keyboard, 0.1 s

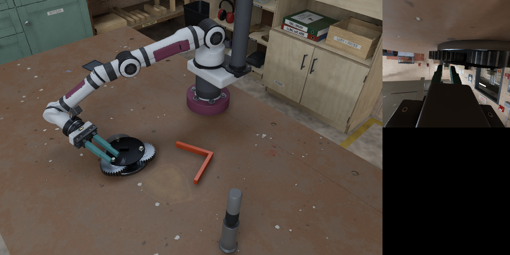R -241 702 692, 81 27 -52, 55 -2 84, 20. Camera 758, 0 65 76, 100 0 0

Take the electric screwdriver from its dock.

> r1 z5
